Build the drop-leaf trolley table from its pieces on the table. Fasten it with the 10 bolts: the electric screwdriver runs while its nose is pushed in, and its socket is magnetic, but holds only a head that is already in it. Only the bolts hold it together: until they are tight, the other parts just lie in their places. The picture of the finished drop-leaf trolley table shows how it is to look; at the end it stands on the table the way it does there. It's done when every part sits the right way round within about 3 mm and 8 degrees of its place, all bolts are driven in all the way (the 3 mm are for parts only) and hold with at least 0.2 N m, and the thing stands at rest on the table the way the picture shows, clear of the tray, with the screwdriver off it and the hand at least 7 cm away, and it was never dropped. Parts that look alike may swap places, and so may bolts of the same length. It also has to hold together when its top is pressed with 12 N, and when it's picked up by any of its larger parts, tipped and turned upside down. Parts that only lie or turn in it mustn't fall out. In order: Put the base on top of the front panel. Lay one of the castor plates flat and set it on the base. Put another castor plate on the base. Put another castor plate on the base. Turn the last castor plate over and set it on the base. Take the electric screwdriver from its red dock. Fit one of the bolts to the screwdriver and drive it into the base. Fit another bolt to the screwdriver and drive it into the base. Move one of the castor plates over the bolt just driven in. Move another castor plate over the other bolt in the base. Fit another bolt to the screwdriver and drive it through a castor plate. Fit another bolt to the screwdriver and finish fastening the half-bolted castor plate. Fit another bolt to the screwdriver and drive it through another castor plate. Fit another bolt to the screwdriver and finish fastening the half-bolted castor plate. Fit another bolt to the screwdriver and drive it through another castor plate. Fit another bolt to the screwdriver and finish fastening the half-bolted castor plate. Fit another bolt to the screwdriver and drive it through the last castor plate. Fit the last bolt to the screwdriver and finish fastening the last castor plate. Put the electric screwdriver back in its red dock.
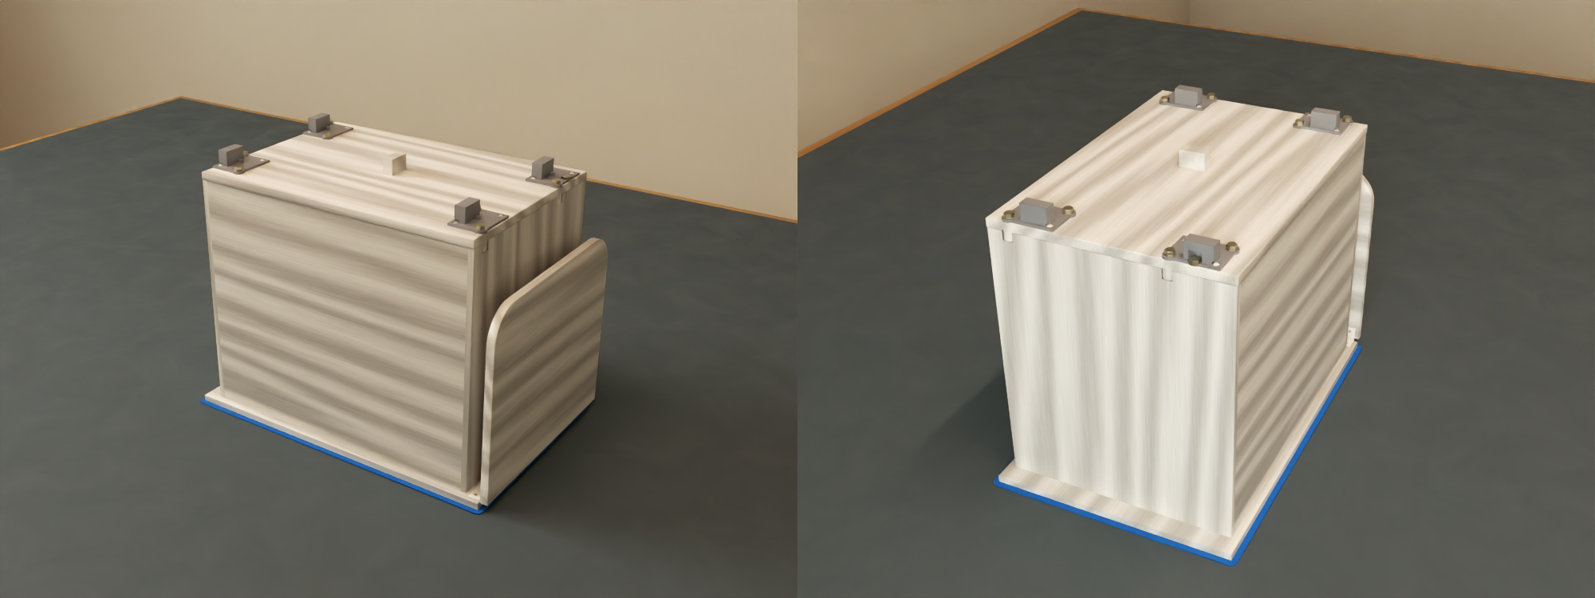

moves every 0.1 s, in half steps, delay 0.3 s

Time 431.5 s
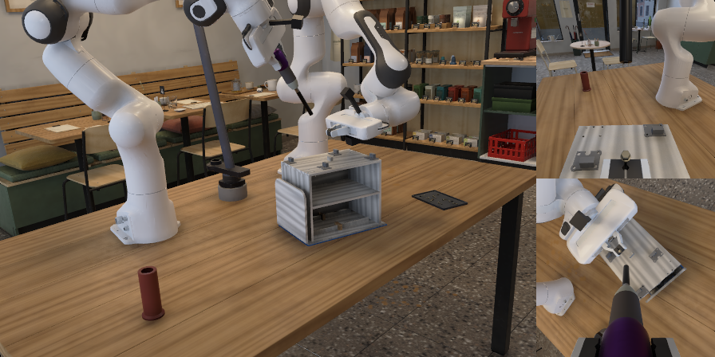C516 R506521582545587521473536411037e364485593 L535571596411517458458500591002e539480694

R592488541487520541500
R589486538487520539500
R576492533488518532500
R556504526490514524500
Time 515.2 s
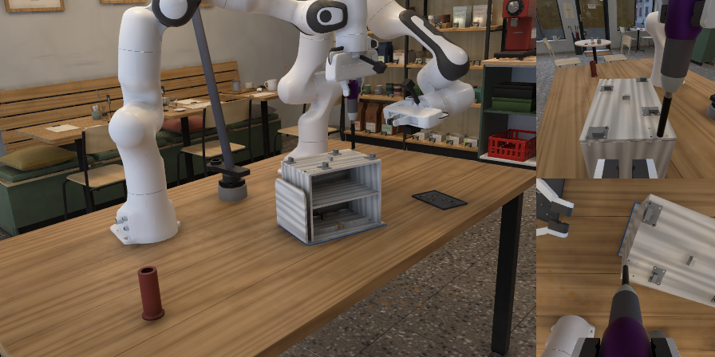C516 R555549620500600499430500429037e437481600 L581570617410516459458500591010e555485691

hold
hold
R498508499
hold
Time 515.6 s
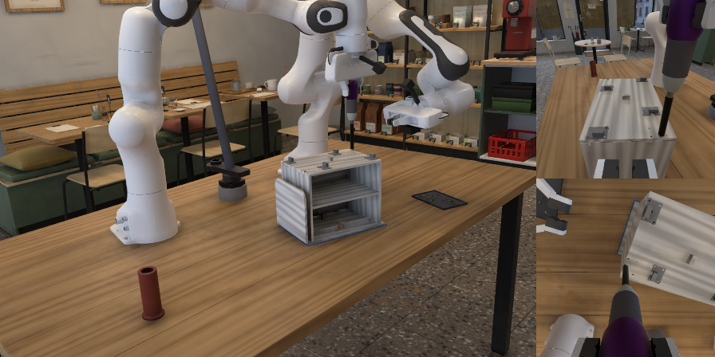C516 R555549621500600500430500429037e437481600 L581570617410516459458500591010e555485691

hold
hold
hold
hold
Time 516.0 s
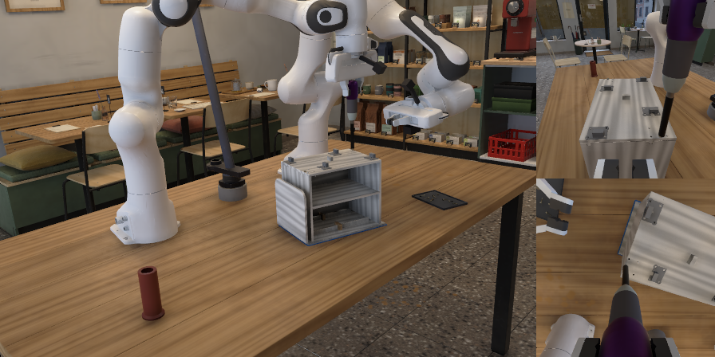C516 R555549621500600500430500429037e437481600 L581570617410516459458500591010e555485691

hold
hold
hold
hold
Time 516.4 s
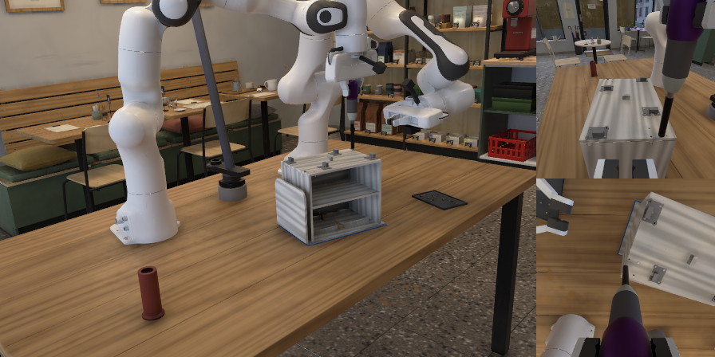C516 R555549620500600499430500429037e437481600 L581570617410516459458500591010e555485691

hold
hold
hold
hold
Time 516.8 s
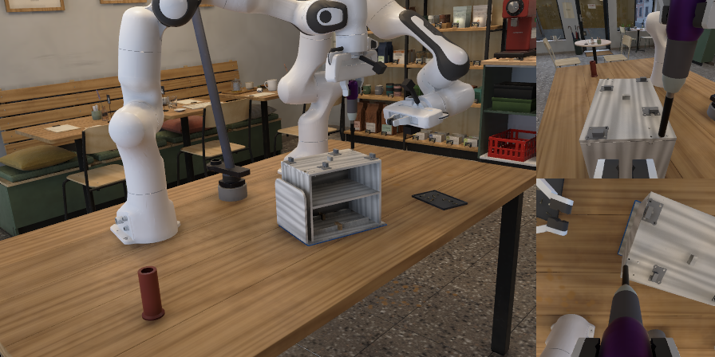C516 R555549621500600499430500429037e437481600 L581570617410516459458500591010e555485691

hold
hold
hold
hold
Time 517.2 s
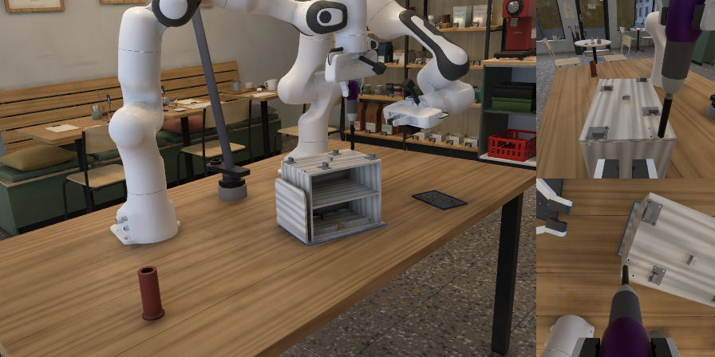C516 R555549620500600499430500429037e437481600 L581570617410516459458500591010e555485691

hold
hold
hold
hold
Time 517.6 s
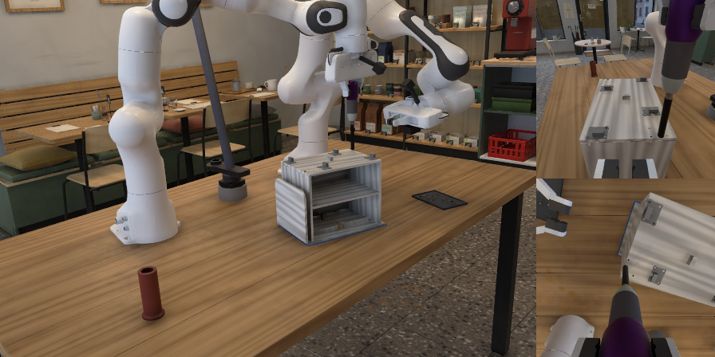C516 R555549620500600499430500429037e437481600 L581570617410516459458500591010e555485691

hold
hold
hold
hold
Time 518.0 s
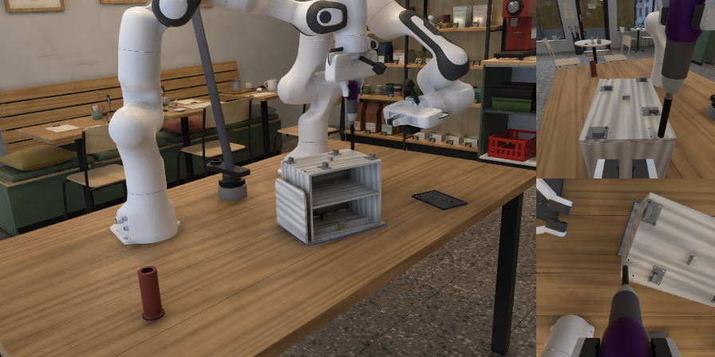C516 R555549620500600499430500429037e437481600 L581570617410516459458500591010e555485691

hold
hold
hold
R500504500
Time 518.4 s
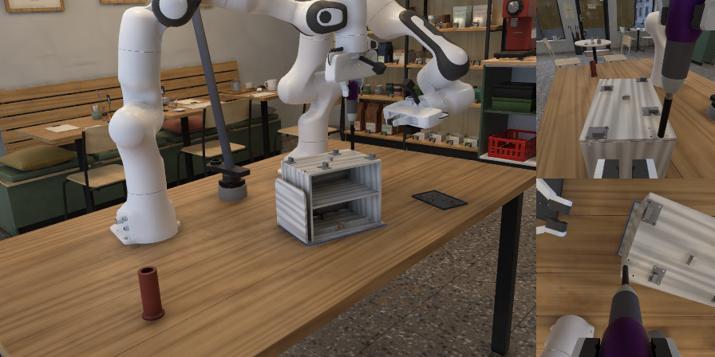C516 R555549620500600499430500429037e437481600 L581570617410516459458500591010e555485691

R500500500
R500498500
R500496500
R500494500
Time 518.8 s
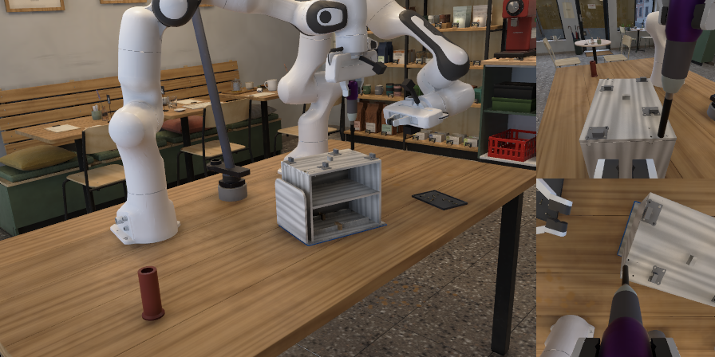C516 R555549620500600499430500429037e437481600 L581570617410516459458500591010e555485691

R500490500
R503490499
R505492499
R506498501
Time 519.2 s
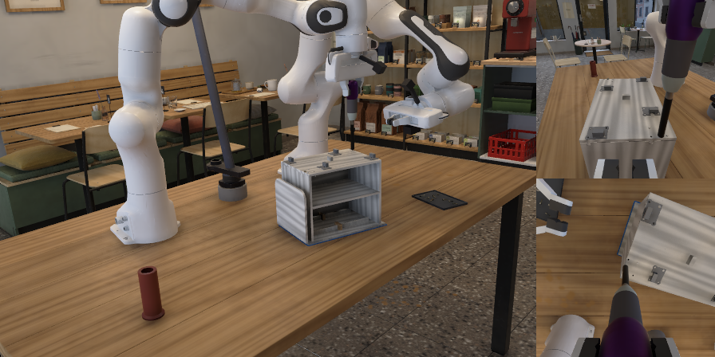C516 R555549620500600499430500429037e437481600 L581570617410516459458500591010e555485691

R504500505
R498498508
R490500506
R488498500
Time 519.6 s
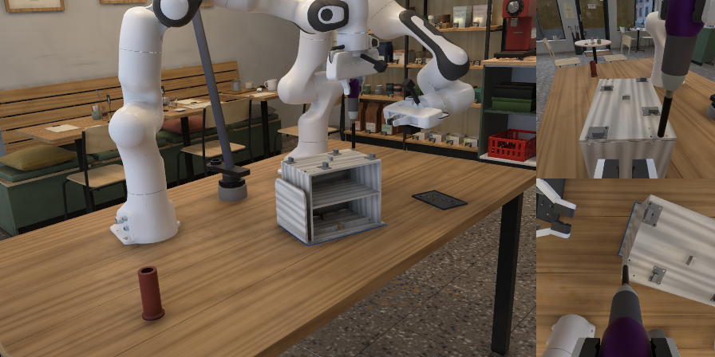C516 R556548621500600500430500429037e438481600 L581570617410516459458500591010e555485691

R490498494
R497498489
R504500489
R509502493
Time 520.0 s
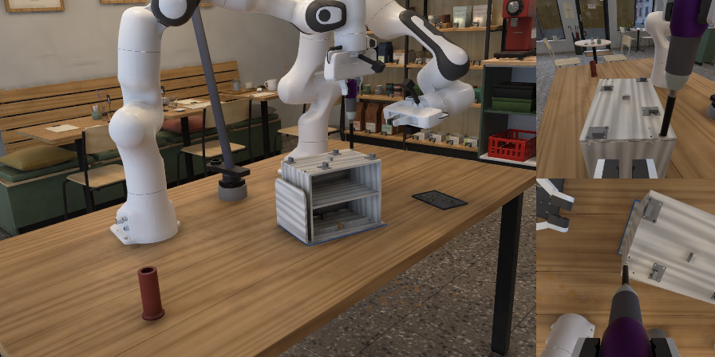C516 R554548621500600499430500429037e436481600 L581570617410516459458500591010e555485691

R511500502
R508498507
R505498512
R497498510
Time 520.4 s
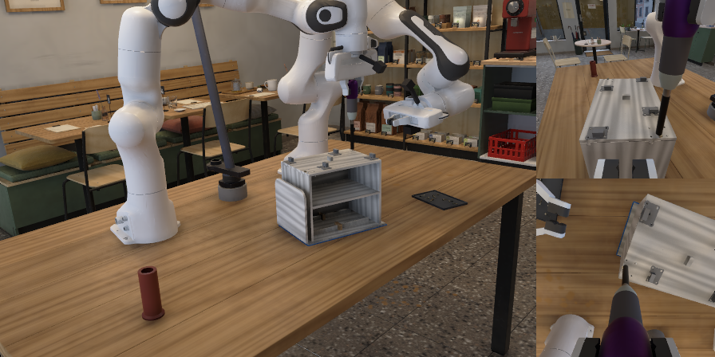C516 R555548620500600500430500429037e437481600 L581570617410516459458500591010e555485691

R491500504
hold
R498500496
R500502496
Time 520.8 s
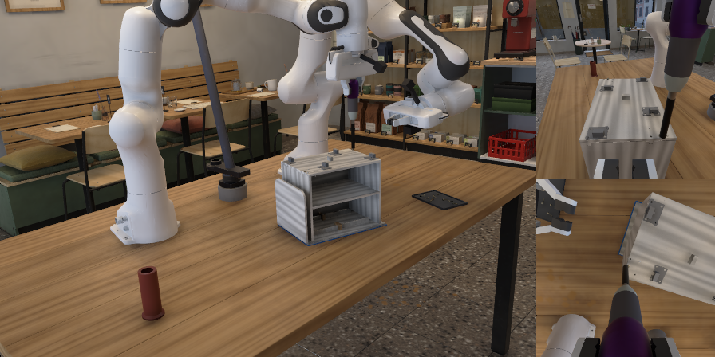C516 R555548621500600499430500429037e438481600 L581570617410516459458500591010e555485691

R502504497
R503506499
R500508500
R500508500
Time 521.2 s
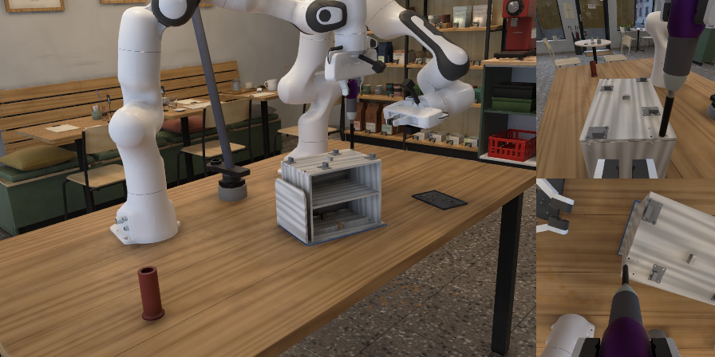C516 R554548621500600500430500429037e437481600 L581570617410516459458500591010e555485691

R499508497
hold
hold
hold
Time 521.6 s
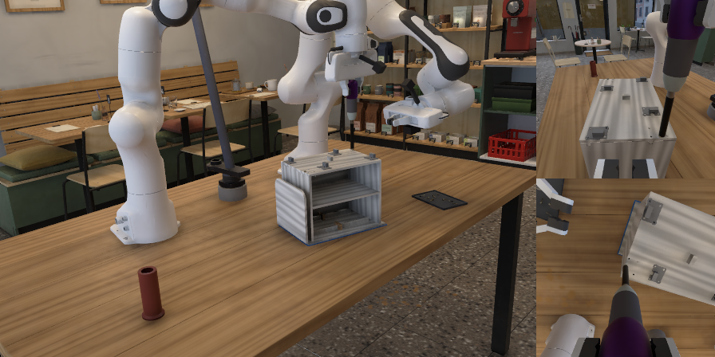C516 R555549621500600500430500429037e437481600 L581570617410516459458500591010e555485691

hold
R500510500
R498510499
hold
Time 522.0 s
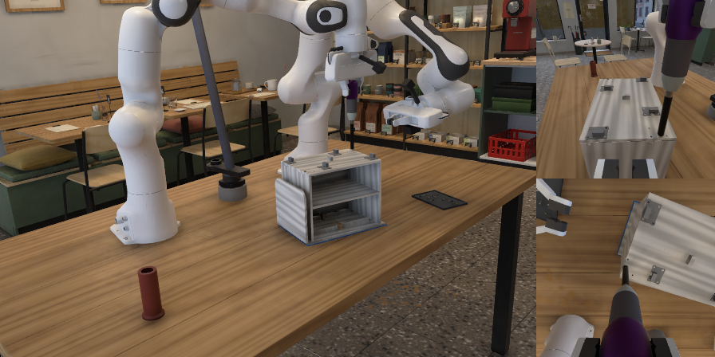C516 R555549621500600500430500429037e437481600 L581570617410516459458500591010e555485691

hold
hold
hold
hold
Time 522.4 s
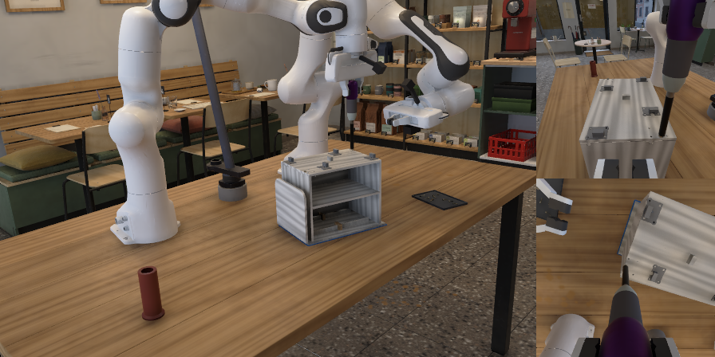C516 R555549621500600500430500429037e437481600 L581570617410516459458500591010e555485691

hold
hold
R500506500
hold
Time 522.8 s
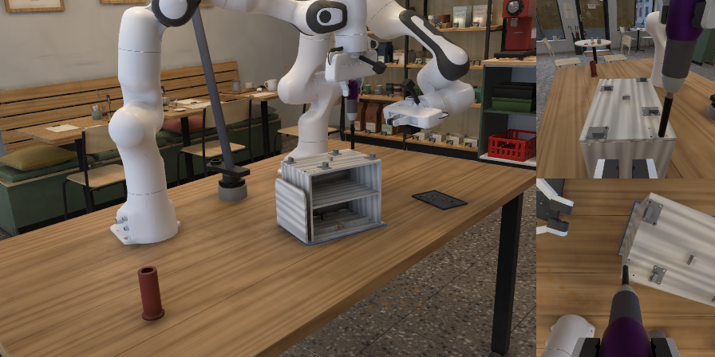C516 R555549620501600499430500429036e437481600 L581570617410516459458500591010e555485691

hold
R500506500
hold
hold
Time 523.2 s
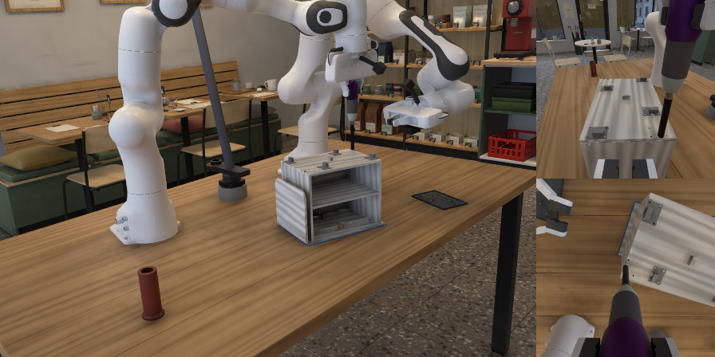C516 R555549620500600500430500429037e437481600 L581570617410516459458500591010e555485691

hold
hold
hold
hold
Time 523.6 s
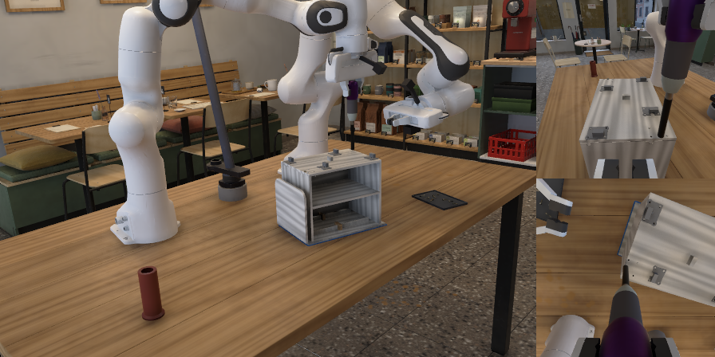C516 R555549620500600500430500429037e437481600 L581570617410516459458500591010e555485691

hold
hold
hold
hold
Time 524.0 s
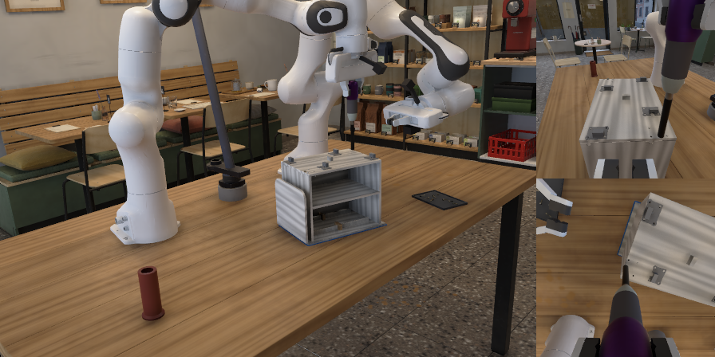C516 R555549620500600500430500429037e437481600 L581570617410516459458500591010e555485691

hold
hold
hold
hold
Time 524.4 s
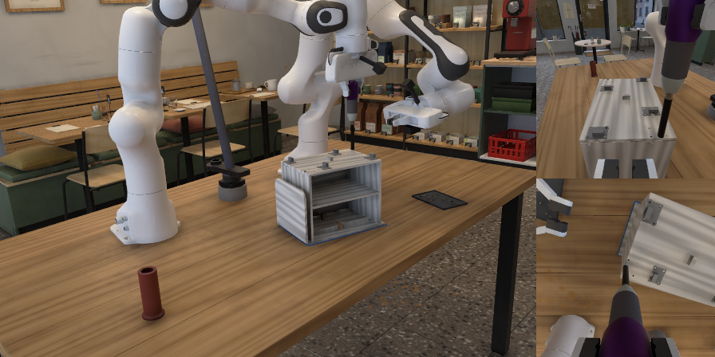C516 R555549620500600500430500429037e437481600 L581570617410516459458500591010e555485691

hold
hold
R500504500
R498502499
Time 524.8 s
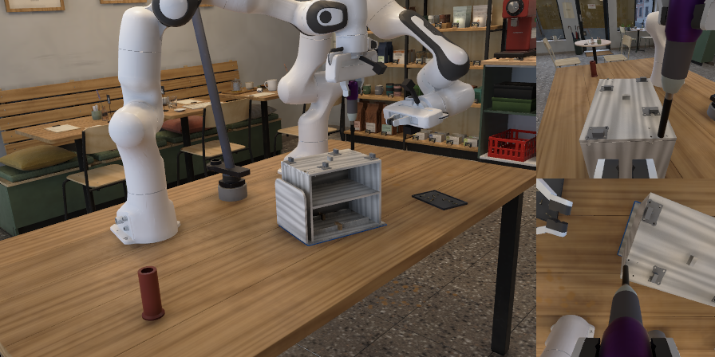C516 R555549620500600500430500429037e437481600 L581570617410516459458500591010e555485691

R498498499
R498496499
R500494500
R500492500
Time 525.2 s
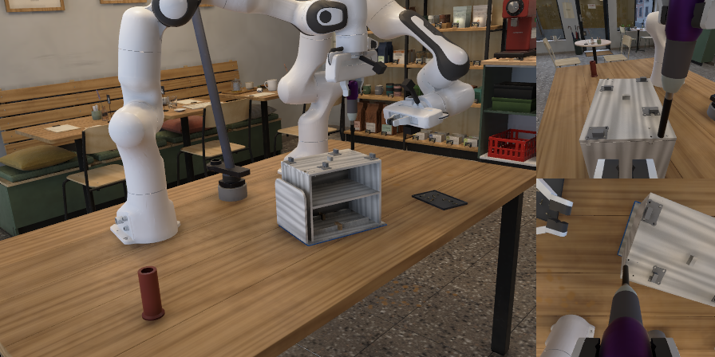C516 R555549620500600500430500429037e437481600 L581570617410516459458500591010e555485691

R502492504
hold
R497498505
R492498502
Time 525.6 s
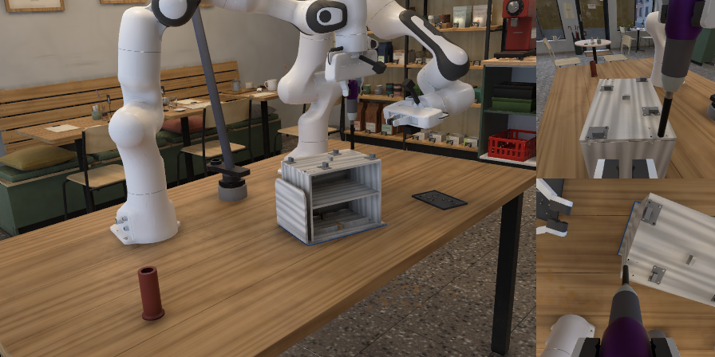C516 R555548620500600500430500429037e437481600 L581570617410516459458500591010e555485691

R492498498
R496498491
R503500488
R511498490
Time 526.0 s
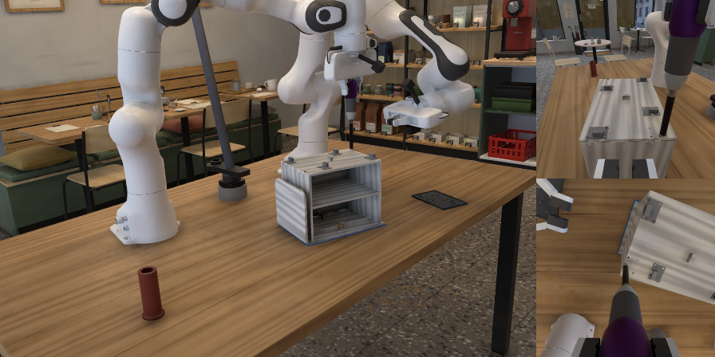C516 R554548621500600499430500429037e436481600 L581570617410516459458500591010e555485691

R513500498
R511500509
R504498514
R495500513
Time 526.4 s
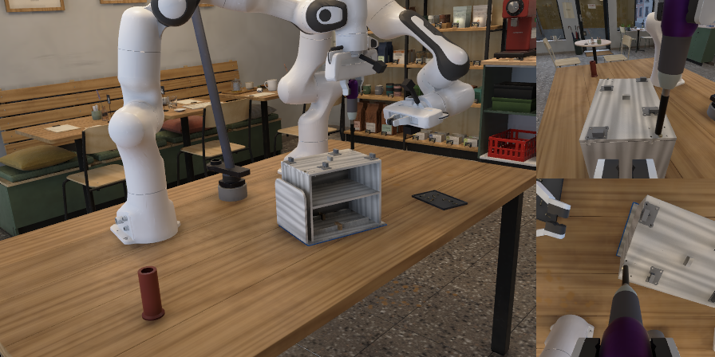C516 R555548619500600500430500429037e437481599 L581570617410516459458500591010e555485691

R489500507
R487500502
R490500494
R497502489
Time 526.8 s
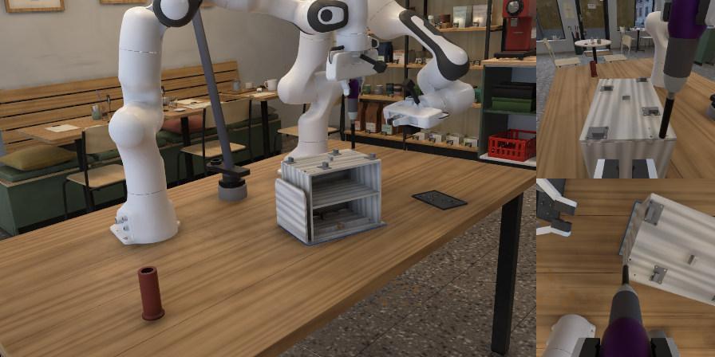C516 R555548621500600499430500429037e438481600 L581570617410516459458500591010e555485691

R504500493
R507500500
R505502503
R501506503
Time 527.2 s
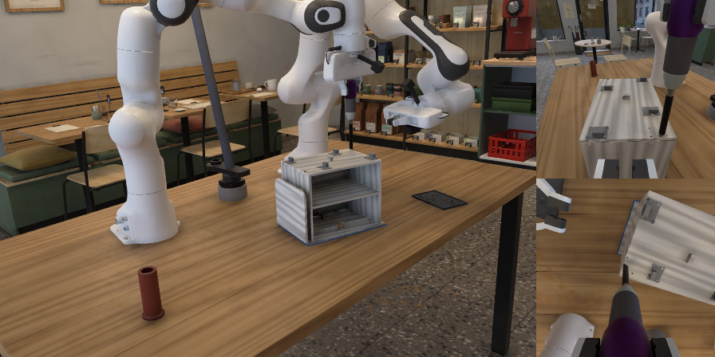C516 R554548620500600500430500429037e436480600 L581570617410516459458500591010e555485691

R500508500
R500508500
hold
hold
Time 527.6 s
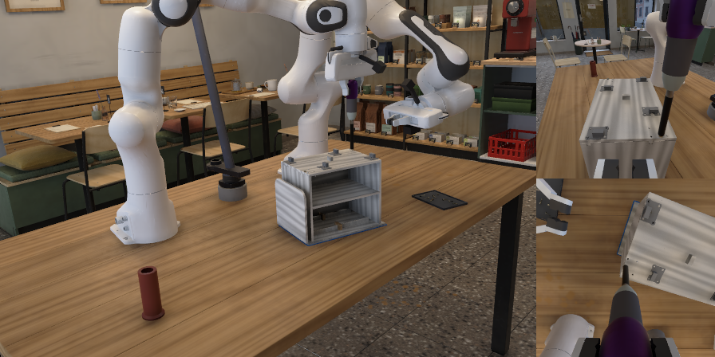C516 R554549621500600499430499429037e437481600 L581570617410516459458500591010e555485691

hold
R498508499
hold
hold
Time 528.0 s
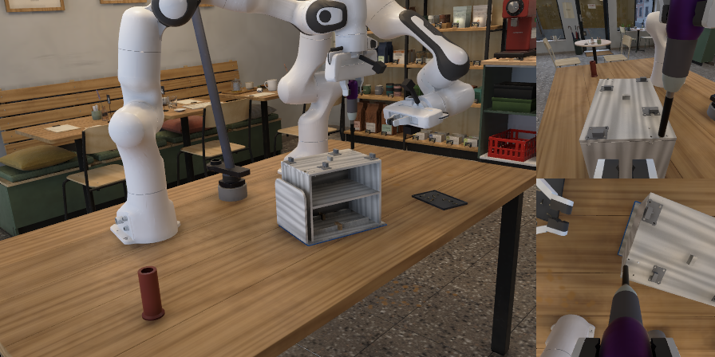C516 R555549621500600499430500429037e437481600 L581570617410516459458500591010e555485691

hold
hold
hold
R498508499
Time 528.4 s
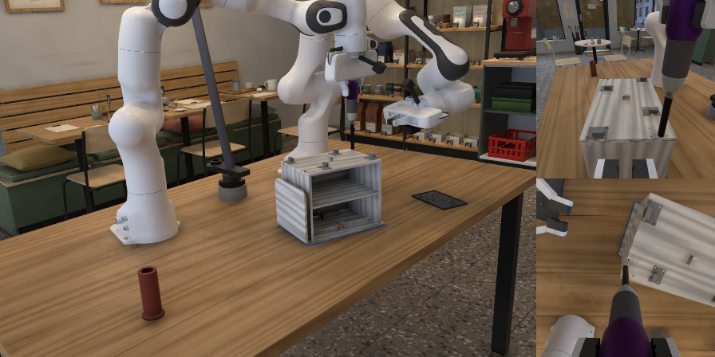C516 R555549621501600499430500429037e437481600 L581570617410516459458500591010e555485691

hold
hold
hold
R500506500
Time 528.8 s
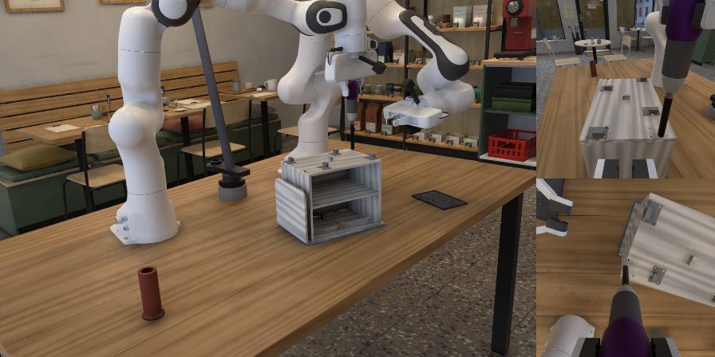C516 R555549621501600499430500429037e437481600 L581570617410516459458500591010e555485691

hold
R500508500
hold
hold
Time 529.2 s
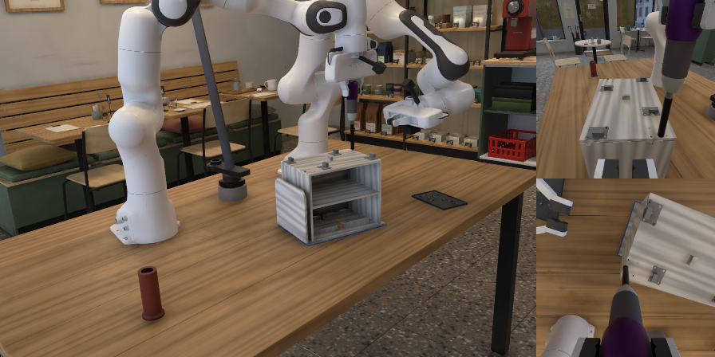C516 R555549620500600499430500429037e437481600 L581570617410516459458500591010e555485691

R500504500
hold
hold
hold
